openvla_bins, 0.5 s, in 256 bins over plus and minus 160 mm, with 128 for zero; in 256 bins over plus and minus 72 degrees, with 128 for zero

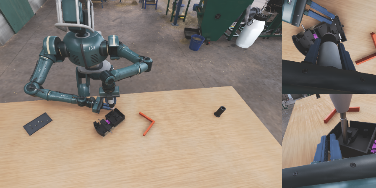R -207 99 952, 96 25 14, -9 75 -65, 7. L -187 53 844, -7 65 76, 99 -7 15, 37. Base. Camera 863, 6 -65 -75

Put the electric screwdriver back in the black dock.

128 128 128 128 128 128 20 129 120 119 128 128 128 3 128 128 128
